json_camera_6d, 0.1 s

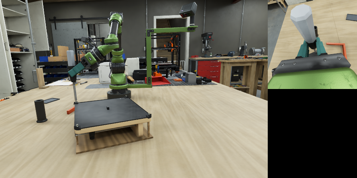R -274 -74 753, -80 59 6, -7 -20 98, 28. Camera 301, -3 -98 -20
{"arm": {"position": [-0.274, -0.074, 0.753], "rotation": [-0.590, -0.782, -0.198, -0.069, -0.195, 0.978], "gripper": 0.028}}

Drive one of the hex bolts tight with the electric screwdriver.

{"arm": {"position": [-0.274, -0.073, 0.755], "rotation": [-0.593, -0.780, -0.202, -0.069, -0.201, 0.977], "gripper": 0.000}}
